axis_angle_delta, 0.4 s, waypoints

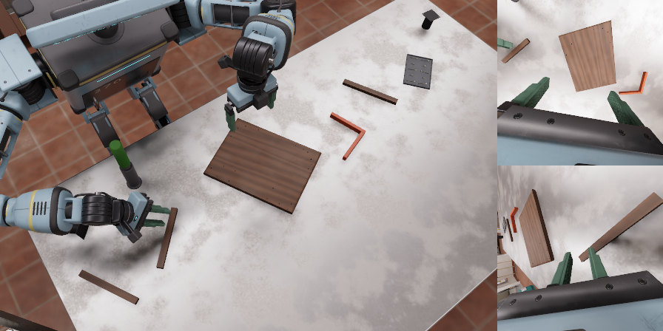R 534 -125 834, 20 64 -74, 30 -76 -58, 30. L 536 182 1084, 0 0 -100, 0 100 0, 110. Base. Camera 1039 -201 1961, -39 29 -88, 59 81 1

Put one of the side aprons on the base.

right position: 0.1 0.3 -0.3; rotation: -0.39 0.47 -0.79 6.8; gripper: 3.4
